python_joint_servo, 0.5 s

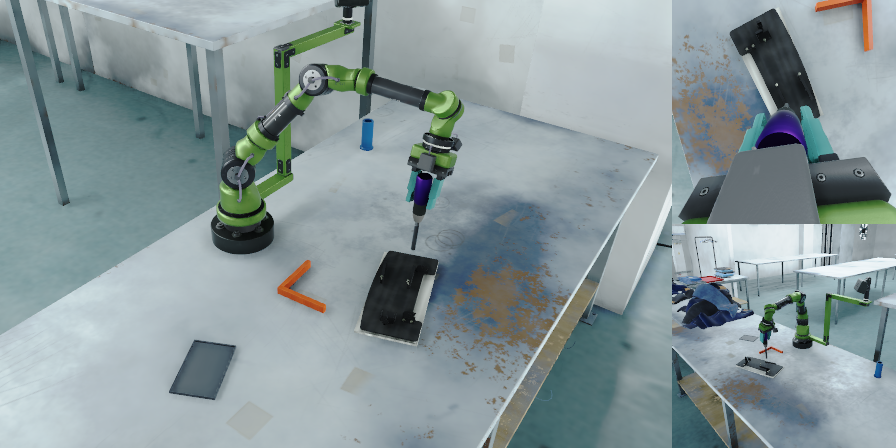R joints -40 36 -32 65 -33 107 63, 463 115 240, -2 -31 -95, -100 -7 4, 42. Camera 996 -1009 1005, -47 68 -56, 81 58 3
arm.servo_j([-0.694, 0.621, -0.563, 1.140, -0.583, 1.875, 1.098])
arm.gripper.move(0.042)

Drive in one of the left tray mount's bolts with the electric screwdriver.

arm.servo_j([-0.721, 0.654, -0.480, 1.187, -0.512, 1.621, 1.048])
arm.gripper.move(0.032)
